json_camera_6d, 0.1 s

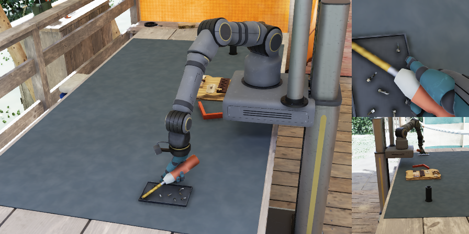R 15 218 1353, 22 97 -13, -20 18 96, 0, tips 58 79 65, 17 26 69, 4 21 57. Base. Camera 831, -4 -89 -46
{"arm": {"position": [0.015, 0.218, 1.353], "rotation": [-0.954, 0.186, -0.235, -0.202, 0.180, 0.963], "gripper": 0.000, "thumb": [0.058, 0.079, 0.065], "index": [0.017, 0.026, 0.069], "middle": [0.004, 0.021, 0.057]}, "base": [0.000, 0.000, 0.000]}

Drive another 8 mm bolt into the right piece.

{"arm": {"position": [0.014, 0.218, 1.354], "rotation": [-0.952, 0.188, -0.243, -0.216, 0.151, 0.965], "gripper": 0.000, "thumb": [0.054, 0.080, 0.068], "index": [0.017, 0.026, 0.062], "middle": [0.005, 0.025, 0.051]}, "base": [0.000, 0.000, 0.000]}
